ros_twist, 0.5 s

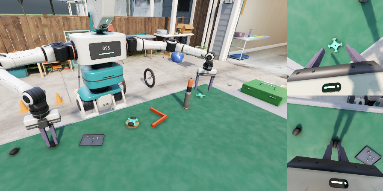R 358 -413 23, 2 0 -100, 14 99 0, 20. L 465 639 68, -1 0 -100, -68 -73 1, 92. Base. Camera 1038 -371 583, -70 53 -48, 59 81 2

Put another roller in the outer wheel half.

right_twist: {linear: {x: 0.018, y: 0.124, z: 0.097}, angular: {x: 0.03, y: 0.06, z: -0.22}}
right_gripper: {position: 0.015}
left_twist: {linear: {x: 0.000, y: 0.000, z: 0.000}, angular: {x: 0.00, y: 0.00, z: 0.00}}
left_gripper: {position: 0.092}
cmd_vel: {linear: {x: 0.000, y: 0.000}, angular: {z: 0.000}}
